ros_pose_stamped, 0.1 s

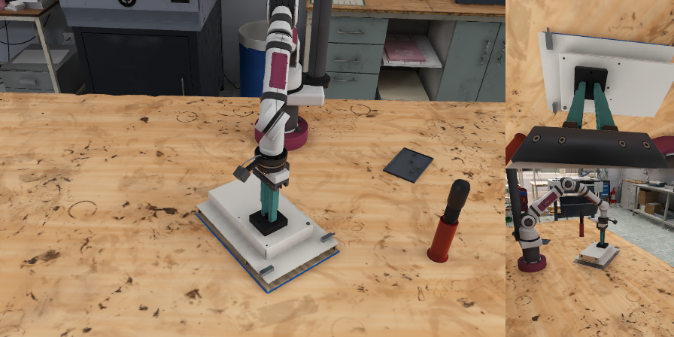R 474 -37 94, 1 0 -100, -79 -61 0, 16. Camera 1276 -46 815, -80 -3 -60, -4 100 0
pose: {position: {x: 0.4741, y: -0.0366, z: 0.0942}, orientation: {x: 0.897, y: -0.442, z: 0.004, w: 0.000}}
gripper: {position: 0.0155}

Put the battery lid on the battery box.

pose: {position: {x: 0.4746, y: -0.0366, z: 0.1017}, orientation: {x: 0.897, y: -0.442, z: 0.004, w: 0.000}}
gripper: {position: 0.0156}
